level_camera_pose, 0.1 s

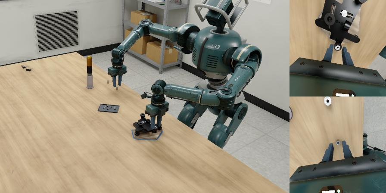R -122 906 1814, 0 100 0, 79 0 62, 28. L 107 868 1311, 0 100 0, 78 0 63, 28. Base. Camera 948, 3 48 88, 100 -6 0
R469727703500600500579500562028 L527717578500600500578500563028 B500500500

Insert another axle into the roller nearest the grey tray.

R469729704500600500579500562028 L527714578500600501578500563028
